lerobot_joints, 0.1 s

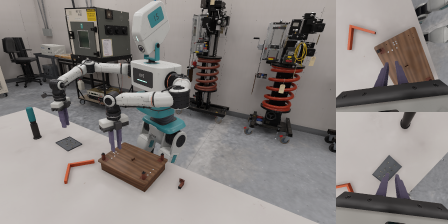R joints 97 37 -108 74 -81 78 80, 561 -258 127, 0 0 -100, -71 -71 0, 23. L joints 96 44 -100 103 -88 83 -33, 460 199 147, 1 0 -100, -100 3 -1, 23. Torso joints 355. Base. Camera 818 918 687, -65 -65 -40, -72 69 4
{"right_j1.pos": 96.7, "right_j2.pos": 36.8, "right_j3.pos": -108.0, "right_j4.pos": 73.6, "right_j5.pos": -80.7, "right_j6.pos": 78.3, "right_j7.pos": 80.0, "right_grip.pos": 18, "left_j1.pos": 95.9, "left_j2.pos": 44.3, "left_j3.pos": -100.2, "left_j4.pos": 103.1, "left_j5.pos": -87.6, "left_j6.pos": 82.9, "left_j7.pos": -33.1, "left_grip.pos": 18, "t1.pos": 355.1, "forward.pos": 0.0, "left.pos": 0.0, "turn_left.pos": 0.0}

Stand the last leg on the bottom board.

{"right_j1.pos": 96.7, "right_j2.pos": 36.8, "right_j3.pos": -108.0, "right_j4.pos": 73.6, "right_j5.pos": -80.7, "right_j6.pos": 78.3, "right_j7.pos": 80.1, "right_grip.pos": 18, "left_j1.pos": 96.0, "left_j2.pos": 44.9, "left_j3.pos": -100.2, "left_j4.pos": 103.3, "left_j5.pos": -87.4, "left_j6.pos": 83.1, "left_j7.pos": -32.2, "left_grip.pos": 18, "t1.pos": 355.1, "forward.pos": 0.0, "left.pos": 0.0, "turn_left.pos": 0.0}
